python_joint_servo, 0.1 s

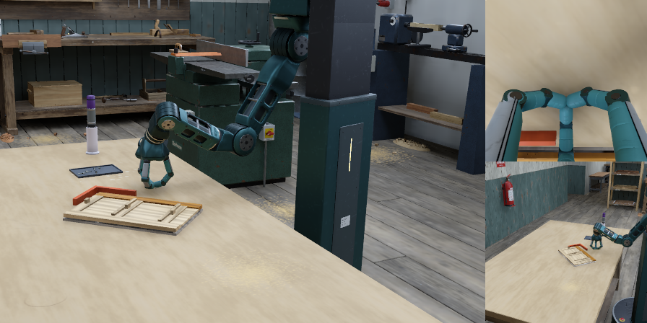R joints -80 28 91 -41 -106 -116, 226 430 7, 0 0 -100, -100 0 0, 1, tips 0 -8 136, 8 5 136, -8 4 136. Torso joints 555. Base. Camera -1281 1561 593, 68 -68 -26, -70 -71 3
arm.servo_j([-1.395, 0.481, 1.591, -0.716, -1.845, -2.026])
arm.gripper.move(0.001)
arm.move_thumb(0.000, -0.008, 0.136)
arm.move_index(0.008, 0.005, 0.136)
arm.move_middle(-0.008, 0.004, 0.136)
torso.move(0.555)
base.move(0.000, 0.000, 0.000)

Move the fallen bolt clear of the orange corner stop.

arm.servo_j([-1.396, 0.472, 1.570, -0.711, -1.821, -2.004])
arm.gripper.move(0.000)
arm.move_thumb(0.000, -0.006, 0.134)
arm.move_index(0.004, 0.002, 0.133)
arm.move_middle(-0.004, 0.001, 0.133)
